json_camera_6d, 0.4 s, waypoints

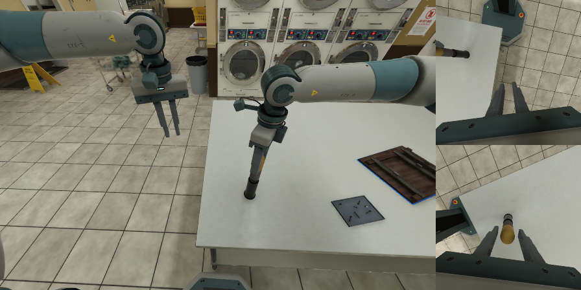R 132 60 520, 0 72 69, 53 -59 61, 56. L -145 -43 505, 0 72 69, -96 20 -21, 21. Base. Camera 605, 0 -72 -70
{"right": {"position": [0.132, 0.060, 0.520], "rotation": [-0.846, -0.367, 0.387, 0.534, -0.587, 0.608], "gripper": 0.056}, "left": {"position": [-0.145, -0.043, 0.505], "rotation": [0.293, 0.665, -0.687, -0.956, 0.203, -0.212], "gripper": 0.021}, "base": [0.000, 0.000, 0.000]}

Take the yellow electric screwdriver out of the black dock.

{"right": {"position": [0.132, 0.096, 0.552], "rotation": [-0.846, -0.371, 0.383, 0.533, -0.586, 0.610], "gripper": 0.056}, "left": {"position": [-0.145, -0.043, 0.505], "rotation": [0.293, 0.665, -0.687, -0.956, 0.202, -0.212], "gripper": 0.021}, "base": [0.000, 0.000, 0.000]}
